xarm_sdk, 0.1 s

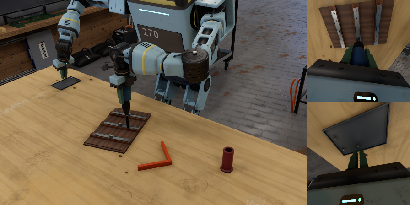R 265 -592 34, -2 -28 -96, 100 -9 0, 7. L 414 56 162, 0 0 -100, -100 0 0, 35. Base. Camera 1262 930 836, -66 -56 -50, -63 78 -3
right.set_servo_cartesian([265.0, -592.3, 33.6, 179.9, 16.3, 84.8])
right.set_gripper_position(52)
left.set_servo_cartesian([413.6, 55.7, 162.4, 180.0, -0.1, -89.9])
left.set_gripper_position(272)
base.move(0.0, 0.0, 0.0)

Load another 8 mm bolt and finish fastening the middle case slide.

right.set_servo_cartesian([265.6, -591.6, 29.6, 179.9, 16.3, 86.3])
right.set_gripper_position(65)
left.set_servo_cartesian([413.3, 55.5, 159.0, 180.0, -0.3, -89.9])
left.set_gripper_position(3)
